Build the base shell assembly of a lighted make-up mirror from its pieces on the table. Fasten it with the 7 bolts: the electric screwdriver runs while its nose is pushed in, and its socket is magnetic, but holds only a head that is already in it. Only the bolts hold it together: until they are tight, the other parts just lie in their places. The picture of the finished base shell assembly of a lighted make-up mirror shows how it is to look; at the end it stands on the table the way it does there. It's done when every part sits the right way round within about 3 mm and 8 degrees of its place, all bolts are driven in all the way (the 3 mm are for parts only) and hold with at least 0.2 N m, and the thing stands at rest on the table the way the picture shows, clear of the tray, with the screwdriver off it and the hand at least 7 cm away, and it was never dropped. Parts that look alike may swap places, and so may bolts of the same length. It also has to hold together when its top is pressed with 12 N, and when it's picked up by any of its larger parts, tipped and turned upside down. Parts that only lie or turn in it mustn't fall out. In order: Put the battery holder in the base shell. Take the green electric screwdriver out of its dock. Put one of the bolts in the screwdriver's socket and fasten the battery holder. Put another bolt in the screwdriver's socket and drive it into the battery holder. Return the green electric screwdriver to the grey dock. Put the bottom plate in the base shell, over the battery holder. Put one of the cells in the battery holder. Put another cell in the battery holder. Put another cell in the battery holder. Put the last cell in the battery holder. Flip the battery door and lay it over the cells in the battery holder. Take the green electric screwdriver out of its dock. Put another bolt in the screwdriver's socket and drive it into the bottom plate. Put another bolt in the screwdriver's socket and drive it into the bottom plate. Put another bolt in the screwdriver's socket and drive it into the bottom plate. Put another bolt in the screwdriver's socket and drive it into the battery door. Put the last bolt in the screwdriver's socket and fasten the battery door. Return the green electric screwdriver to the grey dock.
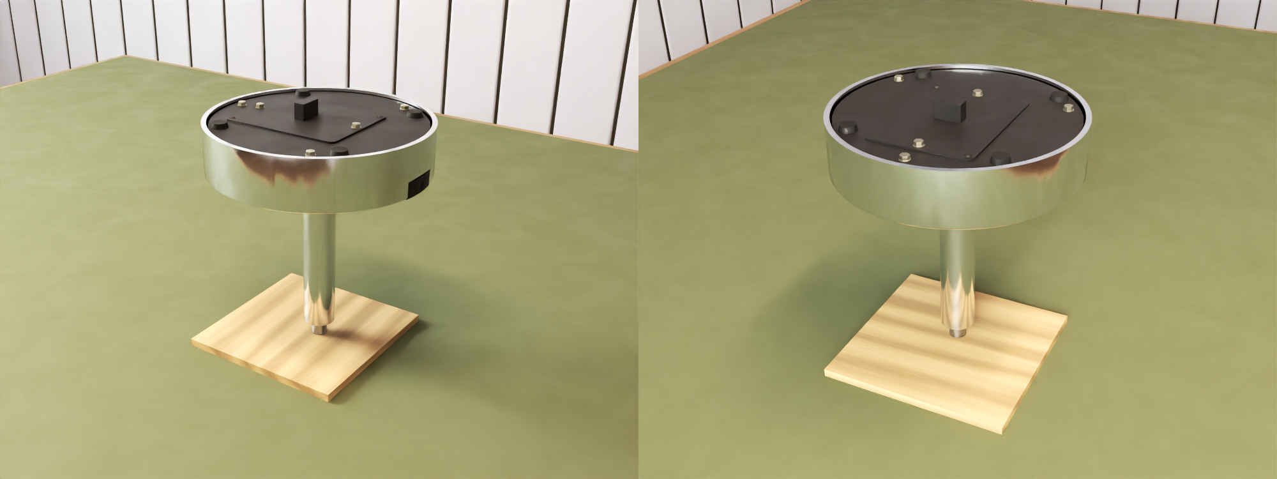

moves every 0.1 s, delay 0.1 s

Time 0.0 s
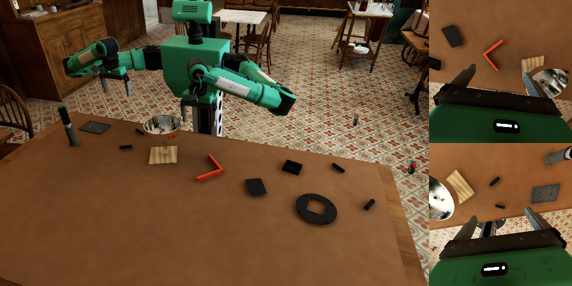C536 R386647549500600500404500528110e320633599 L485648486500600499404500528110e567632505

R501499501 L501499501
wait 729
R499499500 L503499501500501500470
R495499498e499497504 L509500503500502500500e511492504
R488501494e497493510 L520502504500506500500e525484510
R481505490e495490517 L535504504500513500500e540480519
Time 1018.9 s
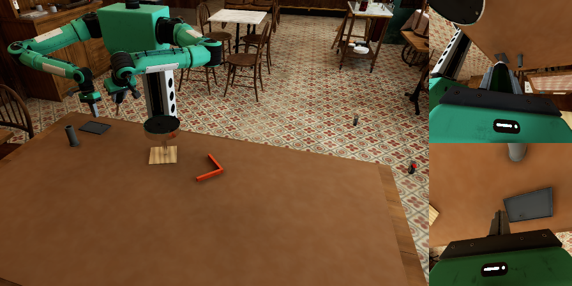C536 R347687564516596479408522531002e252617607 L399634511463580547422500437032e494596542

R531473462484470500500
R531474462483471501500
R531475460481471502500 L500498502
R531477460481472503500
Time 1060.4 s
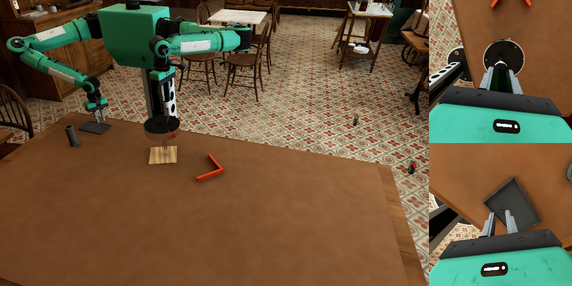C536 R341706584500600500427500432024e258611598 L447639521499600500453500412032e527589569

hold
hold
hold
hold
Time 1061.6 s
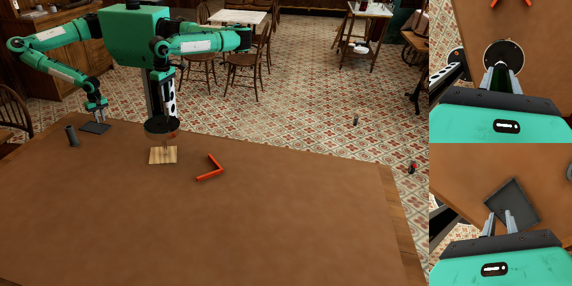C536 R341706584500600500427500432024e258611598 L447639521500600500453500412032e527589569

hold
hold
hold
hold
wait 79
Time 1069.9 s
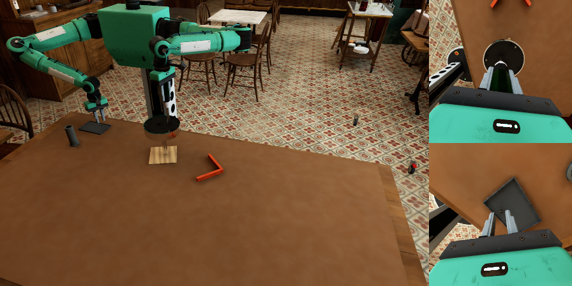C536 R341706584500600500427500432024e258611598 L447639521500600500453500412032e527589569

hold
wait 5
R499502501500500500487 L500502501
R499508501499498500500 L501497501
R499513501499497500500 L501492501
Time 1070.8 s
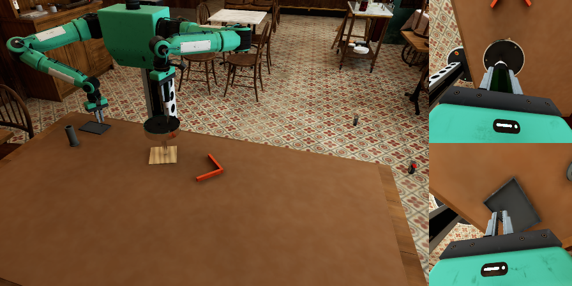C536 R340708584499600500428499431011e258612598 L447638521499600500453500412032e527589569

R499516502500497500500 L501490501
R498514502 L501488501
R499512502
R500508501
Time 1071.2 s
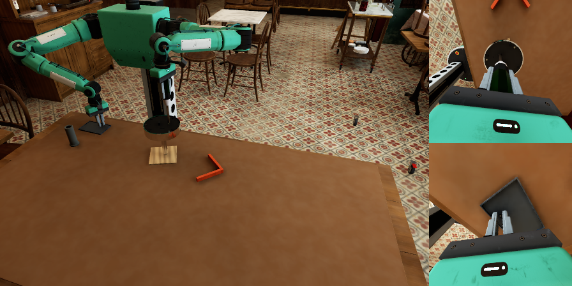C536 R340714584499600500429499429011e259616598 L448635521499600500453500412032e527588569

R500503501
hold
R499500501499500500497
hold
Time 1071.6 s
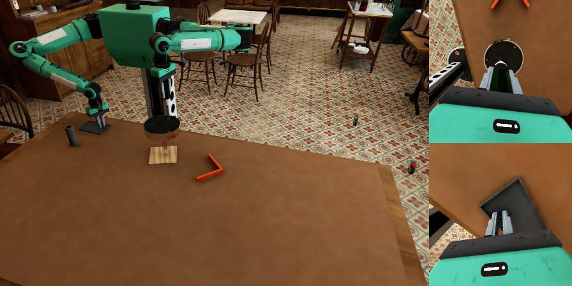C536 R340715584499600499430499429007e259616598 L448635521499600500453500412032e527588569

hold
R499500501500500500497
hold
hold
hold
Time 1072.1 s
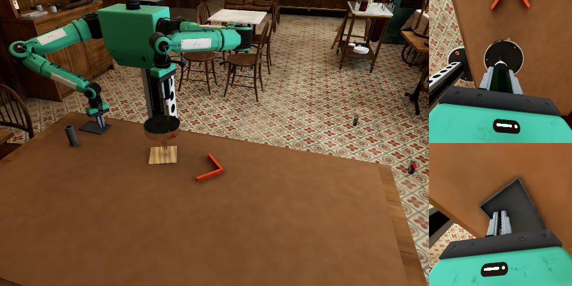C536 R340715584499600500430499429006e259616598 L448635521499600500453500412032e527588569

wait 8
R501500499
R503499497
R506500495 L499498501
R507500494
R505500496
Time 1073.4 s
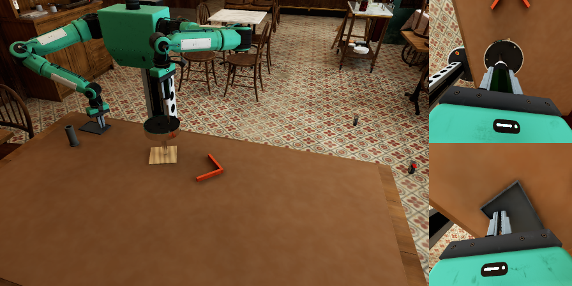C536 R342715583499600500430499429006e261616596 L447635521499600500453500412032e527588569

R502500499
R500500501500500500504
R500500501
hold
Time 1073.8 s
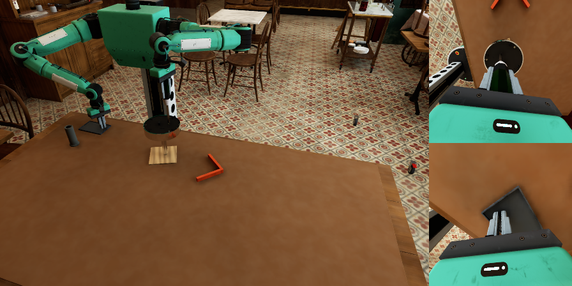C536 R343715582499600500430499429010e262617595 L447635521499600500453500412032e527588569

hold
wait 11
R499500502
R496500504
R493500507
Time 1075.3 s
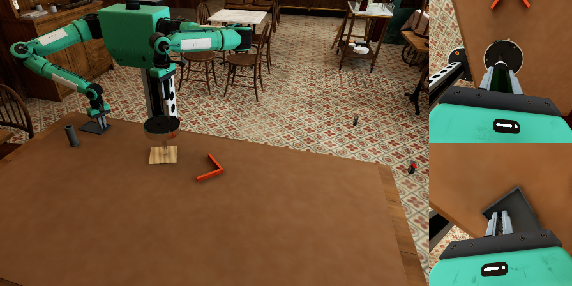C536 R343715582499600500430499429010e261617596 L448635521499600500453500412032e527588569

R491500509
R492501508
R495501505
hold
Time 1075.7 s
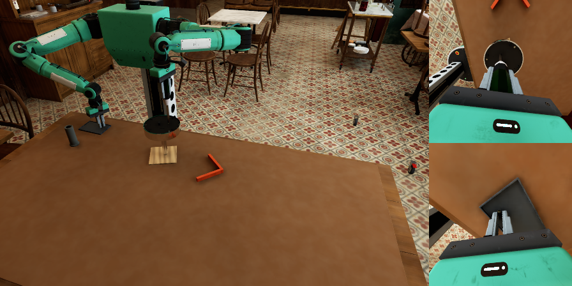C536 R340715584500600499430499429010e259616598 L447635521499600500453500412032e527588569

hold
R499501502500500500490
hold
hold
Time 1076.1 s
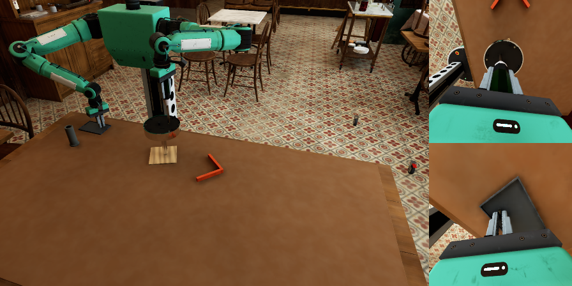C536 R340715585500600499430499429002e259616598 L448635521499600500453500412032e527588569

hold
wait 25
R499499501 L498496501
R498494501e501493498 L496492501501501501500
R500485500 L492485500502502502500
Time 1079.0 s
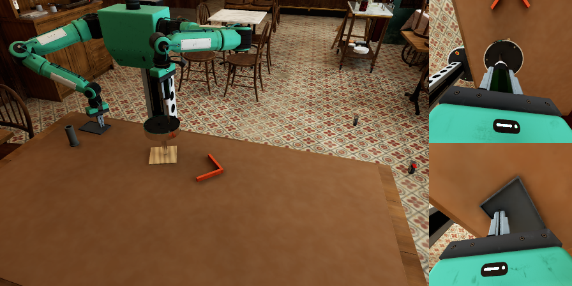C536 R340715585499600500430499429002e259615598 L447635521499600501452500412032e527588569

R505472493498500498500 L483477497505504505500
R510463483495501497500 L472474494509507508500
R516460473493502494500 L462479490511510511500
R521461465491502492500 L455488488512511512500
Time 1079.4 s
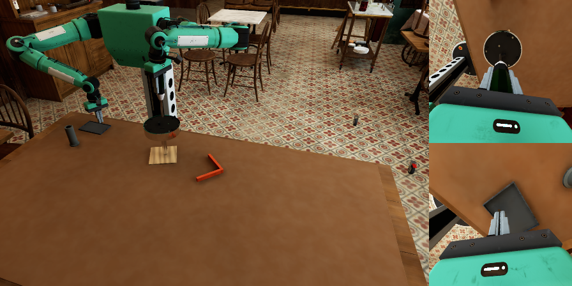C536 R344700578504600493428498430002e258607598 L436626518489598514443505418032e519585561

R524463460489502490500 L452498487512511513500e466500470
R525465459488502490500 L452504488512511514500
R525467460488503490500 L451509490511510516500
R527470460489503490500 L451513493511510516500
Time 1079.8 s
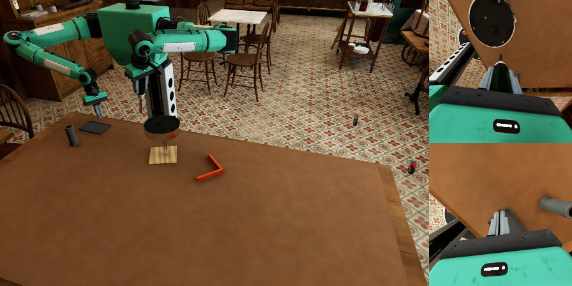C536 R353687562516597479426497432002e260603595 L418627513475591532431507428032e505587549

R527472459489502490500 L455514496509509514500
R527473458489502490500 L461512498507507512500
R527473457489502490500 L473509501504504508500e480510489
R528474457489502490500 L484505503502502504500
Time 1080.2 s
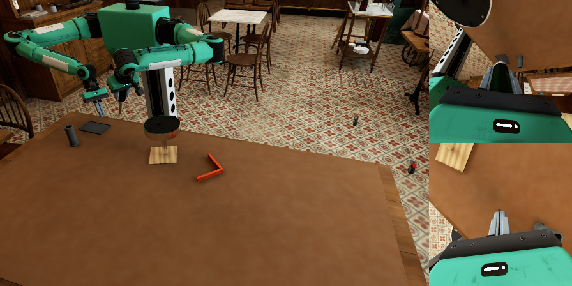C536 R366674542529588463423498436002e265602591 L399633510463580547422501438032e494594542

R528477459489502490500
R525481464491502491500
R518486473494501494500 L500498501
R510492484
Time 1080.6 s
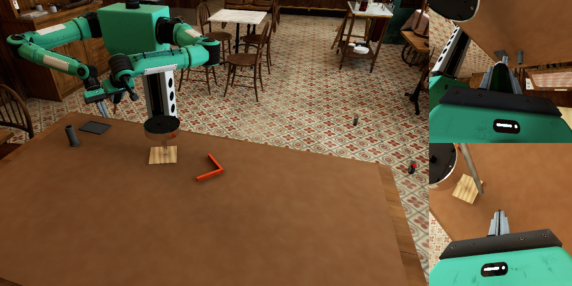C536 R376666527538579452422500438002e271604587 L398634511462579548422500438032e493594541

R504496494
hold
hold
hold
